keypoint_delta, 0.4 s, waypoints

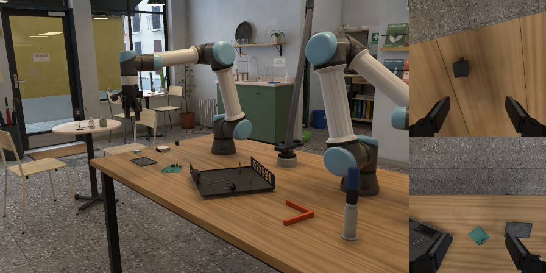R -339 267 1608, 0 100 0, -63 0 78, 85. L 725 470 1065, -4 100 -1, -90 -4 -43, 85. Camera 567, -1 22 97, 100 3 0

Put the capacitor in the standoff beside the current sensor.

R500500500500500500500500500 L537500493519504495501496509
